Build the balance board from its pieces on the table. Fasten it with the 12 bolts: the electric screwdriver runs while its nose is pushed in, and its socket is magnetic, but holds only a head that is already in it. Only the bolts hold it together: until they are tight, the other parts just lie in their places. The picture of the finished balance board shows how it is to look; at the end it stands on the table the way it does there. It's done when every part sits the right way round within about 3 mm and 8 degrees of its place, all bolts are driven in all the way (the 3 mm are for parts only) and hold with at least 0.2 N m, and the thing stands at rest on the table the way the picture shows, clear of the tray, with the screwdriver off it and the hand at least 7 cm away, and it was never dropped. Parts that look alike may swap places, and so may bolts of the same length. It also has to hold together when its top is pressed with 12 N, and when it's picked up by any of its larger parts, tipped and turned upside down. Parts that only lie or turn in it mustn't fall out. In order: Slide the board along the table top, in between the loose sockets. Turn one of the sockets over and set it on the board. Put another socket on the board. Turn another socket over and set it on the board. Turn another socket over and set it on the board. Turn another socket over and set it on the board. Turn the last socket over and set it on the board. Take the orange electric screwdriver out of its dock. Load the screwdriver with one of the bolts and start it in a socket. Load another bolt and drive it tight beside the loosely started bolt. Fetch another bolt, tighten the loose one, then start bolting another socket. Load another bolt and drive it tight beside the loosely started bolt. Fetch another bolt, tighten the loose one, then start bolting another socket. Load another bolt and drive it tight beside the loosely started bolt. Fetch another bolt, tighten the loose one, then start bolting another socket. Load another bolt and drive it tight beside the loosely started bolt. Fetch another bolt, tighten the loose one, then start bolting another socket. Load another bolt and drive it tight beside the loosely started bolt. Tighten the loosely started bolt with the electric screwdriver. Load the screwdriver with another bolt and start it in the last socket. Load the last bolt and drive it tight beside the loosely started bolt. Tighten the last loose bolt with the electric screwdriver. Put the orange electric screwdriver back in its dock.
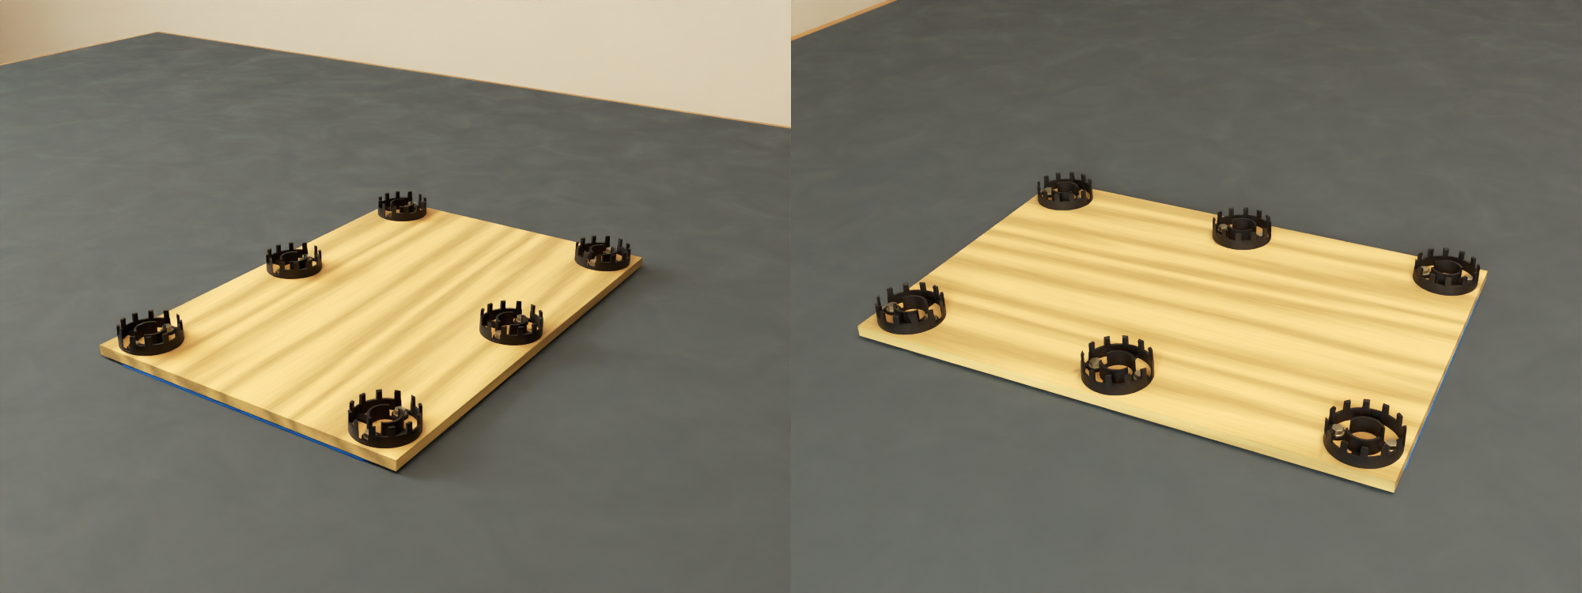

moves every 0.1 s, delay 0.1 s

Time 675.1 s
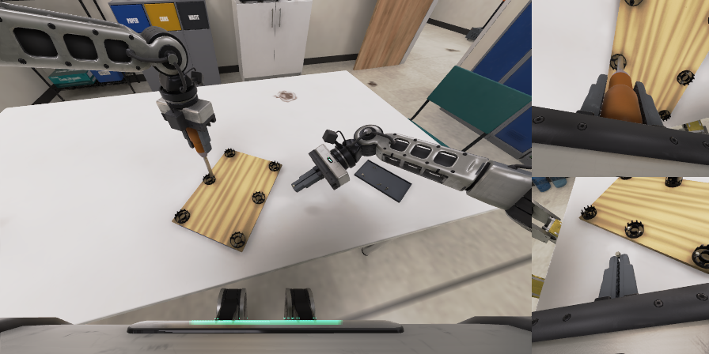C552 R520601318420552470464500593002e608557280 L457582336500600499593500462037e405508290 E500552

L500500501
hold
L498500500
Le500497499
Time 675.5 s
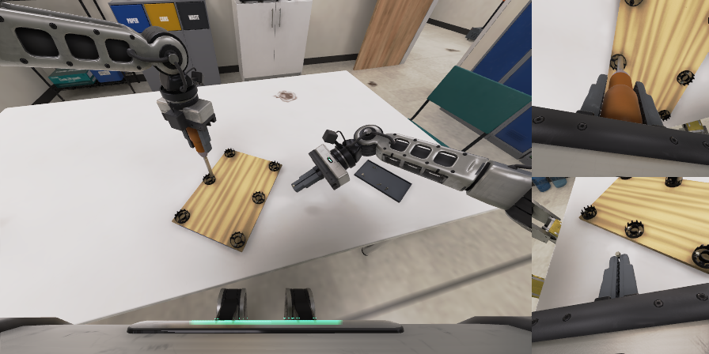C552 R520601318420552470464500593002e608557280 L457582336500600499593499462037e406508291 E500552

L499500499
hold
L501500499
hold
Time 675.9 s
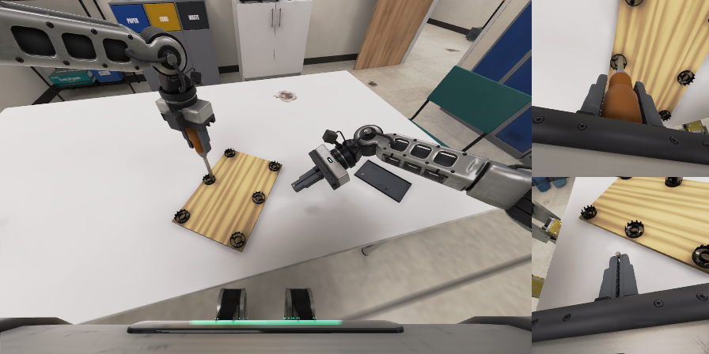C552 R520601318420552470464500593002e608557280 L457582336500600499593499462037e405507290 E500552

L501501500
hold
L500501501
hold
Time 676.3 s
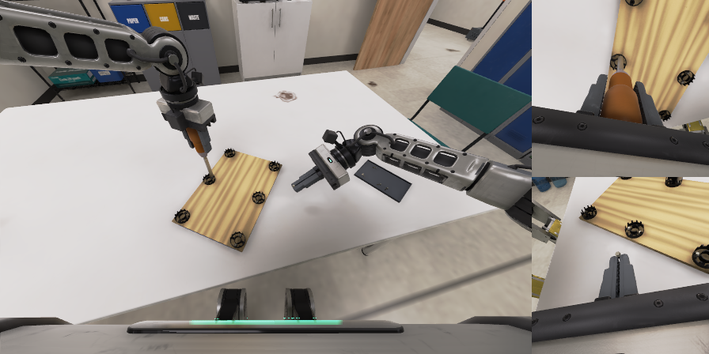C552 R520601318420552470464500593002e608557280 L457582336500600499593500462037e406507291 E500552

hold
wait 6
L500499500
L500496500
L500494500
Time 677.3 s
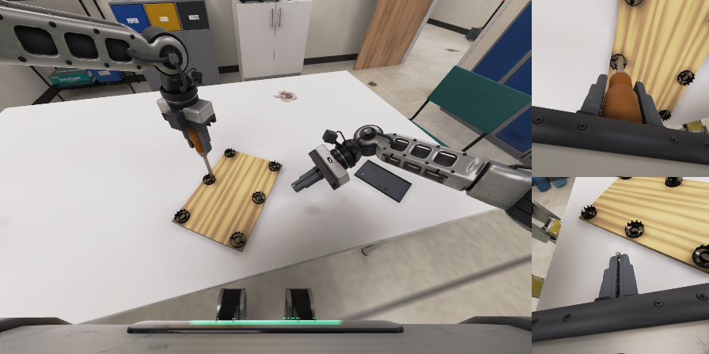C552 R520601318420552470464500593002e608557280 L457581336500600499593500462037e406507290 E500552

L500492500
L500492500
L500493500
L500495500
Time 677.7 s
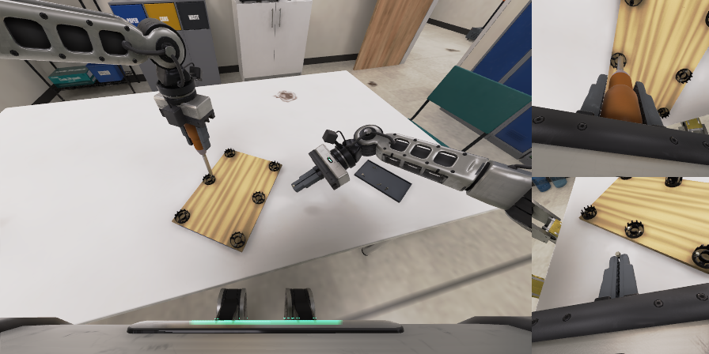C552 R520601318420552470464500593002e608557280 L457579336500600499593500462037e406506290 E500552

hold
L500498500
L500497500
hold
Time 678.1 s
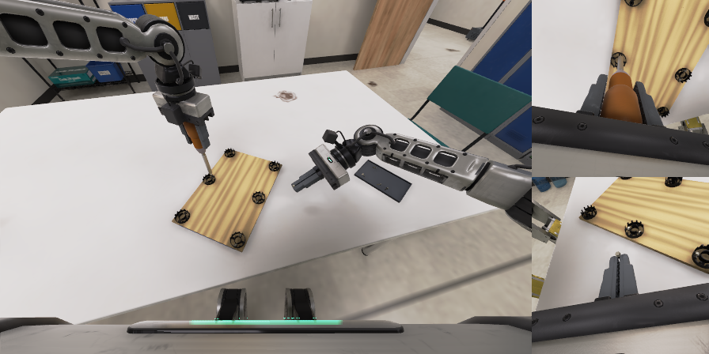C552 R520601318420552470464500593002e608557280 L457578336500600499593499462037e405506290 E500552

hold
hold
hold
hold
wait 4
